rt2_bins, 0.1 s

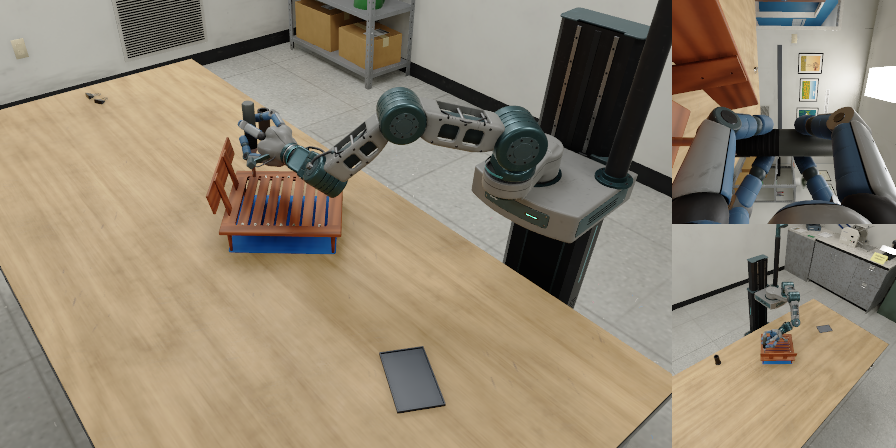R 530 -542 983, 1 -100 1, -70 0 71, 42, tips 0 -31 157, 30 0 156, 0 31 156, -30 0 156. Base. Camera 1289 658 1746, -52 -60 -61, -75 66 0

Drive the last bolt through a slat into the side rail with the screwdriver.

0 129 128 128 128 128 128 211 128 128 128 128 128 128 128 128 128 128 128 128 128 128 128
